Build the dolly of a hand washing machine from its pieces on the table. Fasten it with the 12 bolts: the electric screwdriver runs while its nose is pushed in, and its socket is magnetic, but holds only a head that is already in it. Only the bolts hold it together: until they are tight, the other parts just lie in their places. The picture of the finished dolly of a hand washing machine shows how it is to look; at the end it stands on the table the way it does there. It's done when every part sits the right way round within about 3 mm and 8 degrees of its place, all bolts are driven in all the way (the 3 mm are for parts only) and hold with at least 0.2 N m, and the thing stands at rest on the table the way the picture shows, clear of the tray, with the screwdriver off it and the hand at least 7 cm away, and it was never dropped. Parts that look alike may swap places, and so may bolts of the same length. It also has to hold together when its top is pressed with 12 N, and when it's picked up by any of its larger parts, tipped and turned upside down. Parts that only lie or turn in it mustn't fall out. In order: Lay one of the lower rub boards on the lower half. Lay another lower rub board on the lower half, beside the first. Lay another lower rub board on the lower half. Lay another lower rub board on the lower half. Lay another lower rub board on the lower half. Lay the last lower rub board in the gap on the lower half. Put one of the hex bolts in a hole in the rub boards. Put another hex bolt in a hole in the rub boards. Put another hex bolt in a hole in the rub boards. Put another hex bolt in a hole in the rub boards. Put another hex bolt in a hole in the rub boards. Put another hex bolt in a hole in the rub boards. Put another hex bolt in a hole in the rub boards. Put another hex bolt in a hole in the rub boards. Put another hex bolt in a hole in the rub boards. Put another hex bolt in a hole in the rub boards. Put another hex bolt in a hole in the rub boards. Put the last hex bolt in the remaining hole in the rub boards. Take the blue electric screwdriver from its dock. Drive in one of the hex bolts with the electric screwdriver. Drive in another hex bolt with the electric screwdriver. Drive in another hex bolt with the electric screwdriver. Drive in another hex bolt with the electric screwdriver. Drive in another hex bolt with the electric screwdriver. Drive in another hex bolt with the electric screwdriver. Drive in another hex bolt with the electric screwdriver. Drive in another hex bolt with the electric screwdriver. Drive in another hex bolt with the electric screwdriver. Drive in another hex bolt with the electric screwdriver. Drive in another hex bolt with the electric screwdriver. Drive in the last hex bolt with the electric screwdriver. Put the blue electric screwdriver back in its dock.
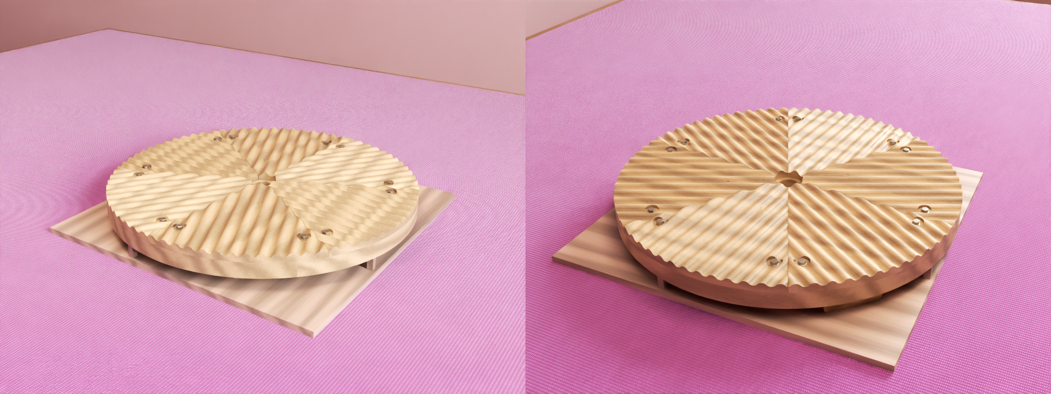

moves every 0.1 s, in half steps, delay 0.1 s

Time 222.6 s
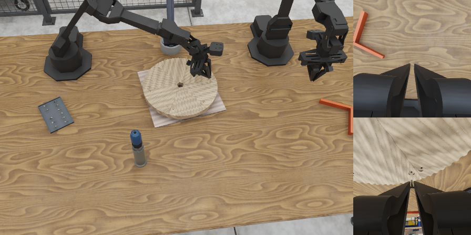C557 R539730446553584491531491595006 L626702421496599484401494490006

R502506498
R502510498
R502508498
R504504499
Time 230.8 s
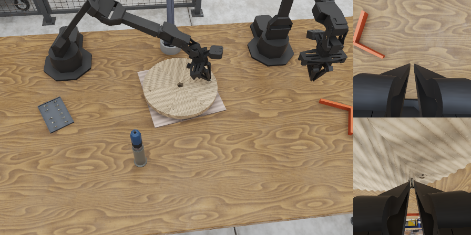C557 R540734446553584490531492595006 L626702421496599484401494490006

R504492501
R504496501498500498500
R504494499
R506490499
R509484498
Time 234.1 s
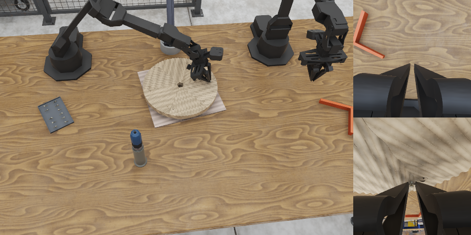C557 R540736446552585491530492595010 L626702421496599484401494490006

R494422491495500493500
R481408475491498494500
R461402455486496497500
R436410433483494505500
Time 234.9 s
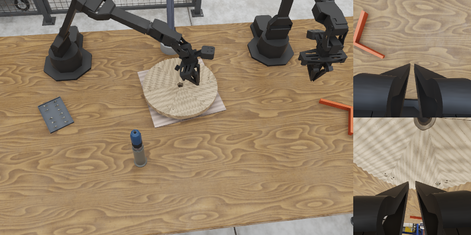C557 R522727430542589482525508597010 L626702421496599484401494490006

R374460418477490522500
R371464424479490522500
R366466429480488524500
R363470432482488527500
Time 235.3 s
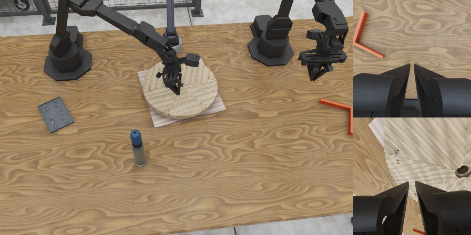C557 R504727420530592476517520597010 L626702421496599484401494490006

R362474438484488527500
R359480443486488528500
R355484449487486530500
R354486455489486530500
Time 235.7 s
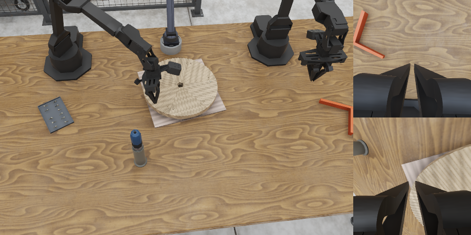C557 R479728409513595471503529596010 L626702421496599484401494490006

R355488459491486531500
R356490465493486531500
R356492474493484531500
R354496483497484534500
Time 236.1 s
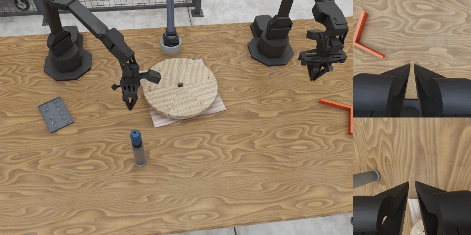C557 R456730403497595469488530595010 L626702421496599484401494490006

R353498489499484535500
R352502495501484535500
R349506501503484535500
R349510509505484534500
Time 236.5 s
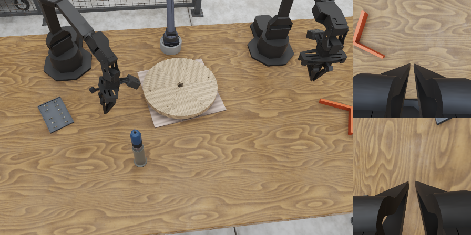C557 R435732402482594470475525593010 L626702421496599484401494490006

R352516516507482534500
R359522519509482533500
R368526523512482531500
R389528523513486527500
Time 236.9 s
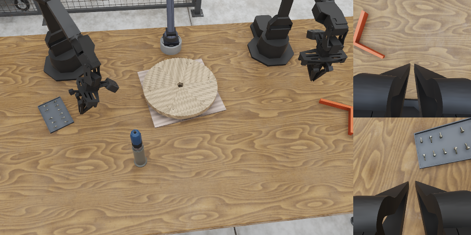C557 R409738406465590474461510591010 L626702421496599484401494490006

R411528522512488523500
R441522516507492514500
R468512507
hold
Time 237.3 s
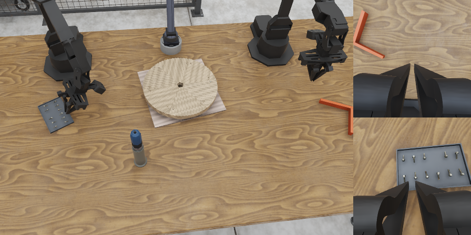C557 R397742409457588478456501590010 L626702421496599484401494490006

R496500499500498502500
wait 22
R498498498
R495502495500496502500
R490506492499494504500
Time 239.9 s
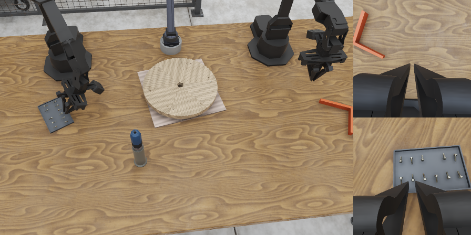C557 R396743409456587478455500589010 L626702421496599484401494490006

R482514488
R478518487497496503500
R480518490
R488516491
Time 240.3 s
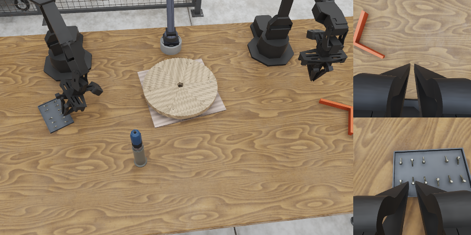C557 R394745408455586477453500588010 L626702421496599484401494490006

R493514494
R497512497
R498508500
R498506500
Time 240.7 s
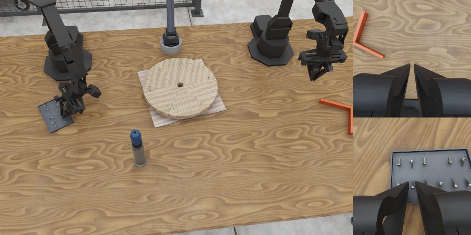C557 R393747408455586476453500588010 L626702421496599484401494490006

R498502500
R498500498
R498498498
hold
hold
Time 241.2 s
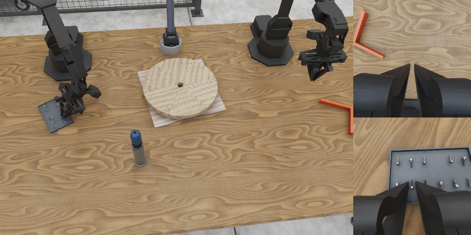C557 R393748408455586476453500588010 L626702421496599484401494490006

R499496496500500500490
hold
hold
hold
hold
R501496496
hold
hold
hold
hold
R501496496498500500500
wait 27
R503490495
R509476488495500497500
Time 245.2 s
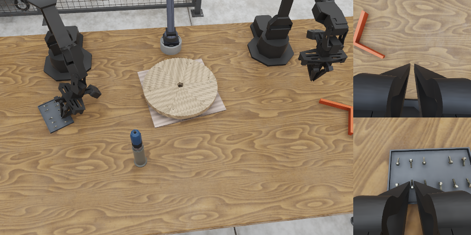C557 R392748408455586476453499588006 L626702421496599484401494490006

R523458480491502492500
R547440469487506485500
R577430463482512478500
R605434459480518471500
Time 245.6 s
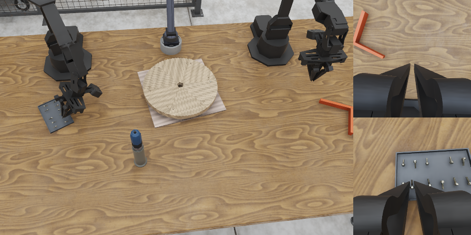C557 R397743405458587475455504589006 L626702421496599484401494490006

R628438456479524465500
R643444453478526459500
R651452454480526457500
R653460461483526455500
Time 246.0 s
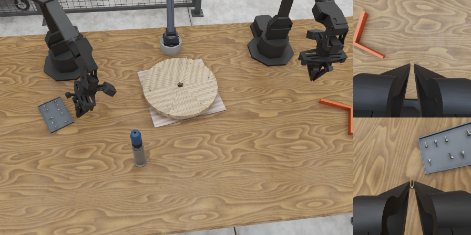C557 R418735399473591470471522593006 L626702421496599484401494490006

R656462468485526456500
R660464477489524455500
R663468483491522455500
R662470489493522456500
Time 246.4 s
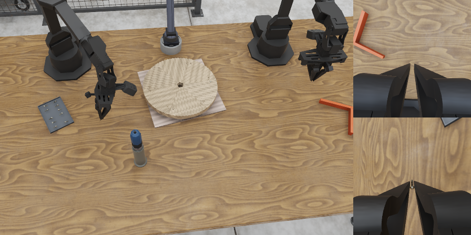C557 R441731395490594468491532594006 L626702421496599484401494490006

R660472497495522456500
R660472507497522454500
R663472514499522455500
R665470521503522456500
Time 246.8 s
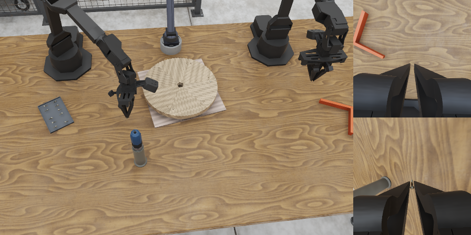C557 R465729397507594467511532594006 L626702421496599484401494490006

R666472527505520456500
R665474533507518457500
R664476539509518457500
R662478545511518457500
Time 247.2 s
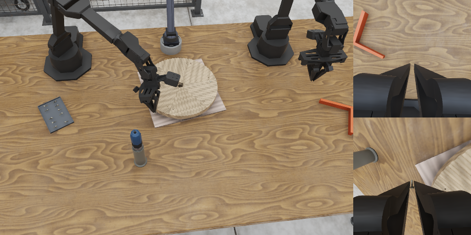C557 R490727402523593470529523593006 L626702421496599484401494490006

R661480551515516458500
R658484556517516459500
R651488559517514461500
R641492560518514463500
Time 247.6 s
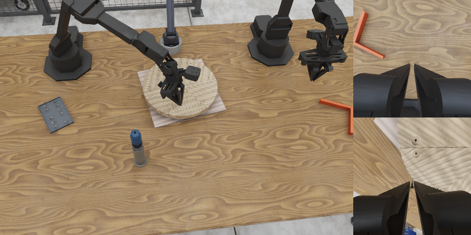C557 R514727411539589476541507591006 L626702421496599484401494490006

R623494557515512466500
R596494547514510472500
R569492531508506479500
hold
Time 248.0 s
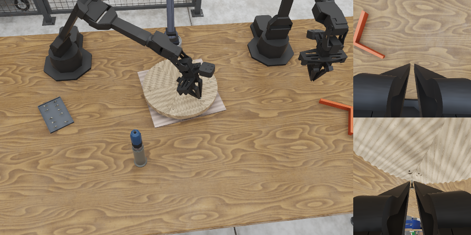C557 R529730419548585481546494588006 L626702421496599484401494490006

hold
hold
R511476496
hold
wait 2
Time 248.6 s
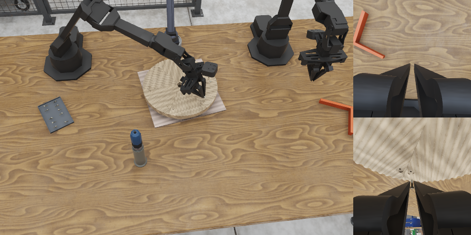C557 R531730420550585481546492588006 L626702421496599484401494490006

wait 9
R507482497
R505490497498500498500
R503500497
R501510496496500499500
R501512496
R501510496
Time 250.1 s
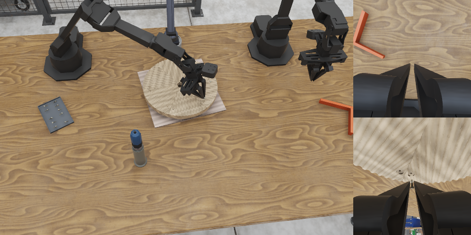C557 R531732420550585481546493588006 L626702421496599484401494490006

R502506498498498498500
R504500499
R504496499
R505496497498500498500
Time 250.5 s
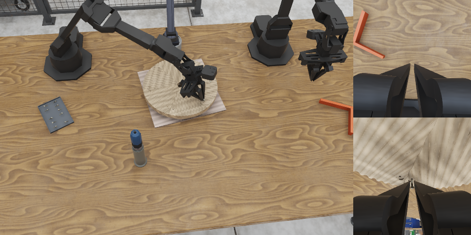C557 R531735420549585481546493589006 L626702421496599484401494490006

hold
R507490495
R509484494
hold
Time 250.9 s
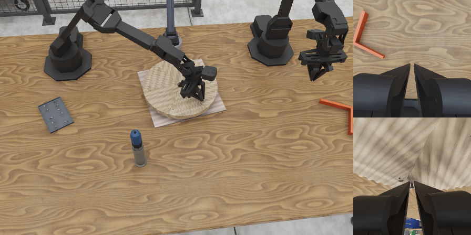C557 R531736420549585481546493589006 L626702421496599484401494490006

R509484494
hold
R507488495
R505494495
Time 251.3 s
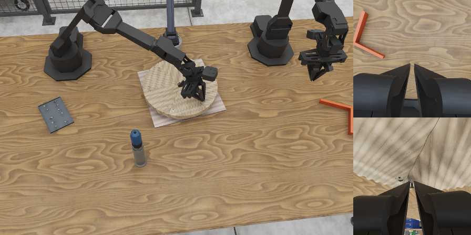C557 R532736420549585481546493589006 L626702421496599484401494490006

R503490497
R503476497
R503468497497502493500
R500466498
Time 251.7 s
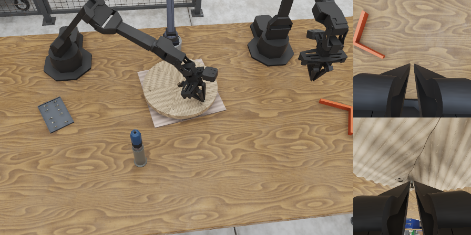C557 R532736420549585481546493589006 L626702421496599484401494490006

hold
hold
hold
hold
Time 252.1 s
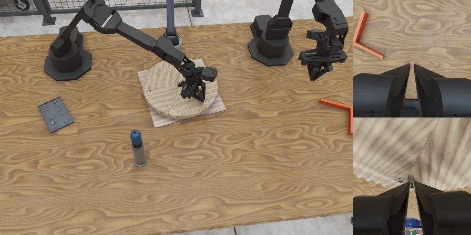C557 R532736420549585481546493588006 L626702421496599484401494490006

hold
hold
hold
hold
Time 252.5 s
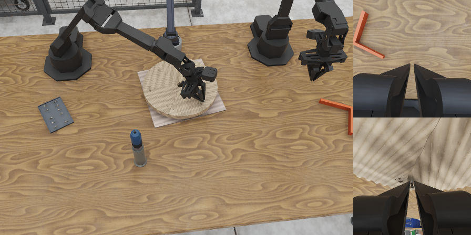C557 R532736420549585481546493588006 L626702421496599484401494490006

hold
hold
hold
hold
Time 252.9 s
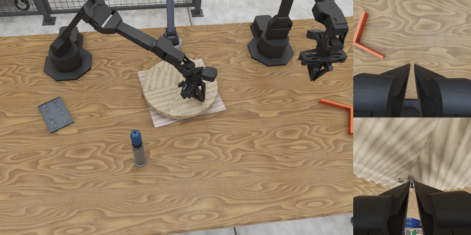C557 R532736420549585481546493588006 L626702421496599484401494490006

R502464498497500495514
R502464498497500495504
hold
hold
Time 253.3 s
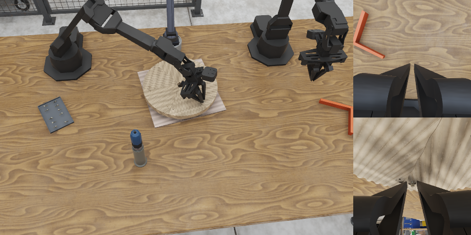C557 R531737420549585480546494588011 L626702421496599484401494490006

R504460499
R504452499497500493500
R500440498
R495422493496500491500
R481408484493498494500
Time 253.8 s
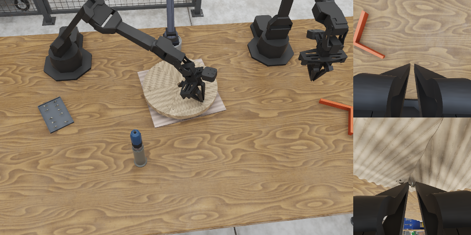C557 R531736420548585481546494589010 L626702421496599484401494490006

R456402468488496498500
R426410452482494506500
R400422434479492514500
R383436426477492520500
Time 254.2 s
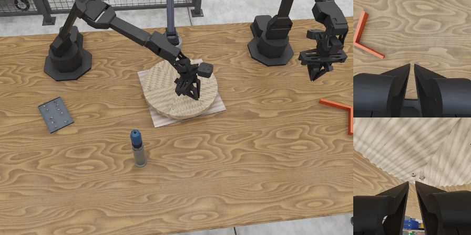C557 R521728415544587477543502590010 L626702421496599484401494490006

R372446428477490522500
R367454433479490524500
R366456439480488524500
R365460445480486526500
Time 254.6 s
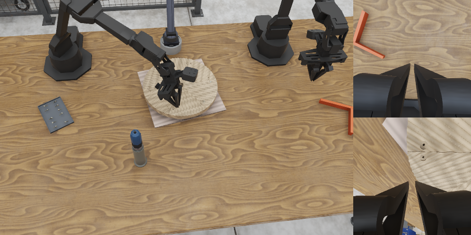C557 R501727404531590471535517592010 L626702421496599484401494490006

R357462449482486527500
R354468455484486529500
R351474462486486530500
R349480468487486532500
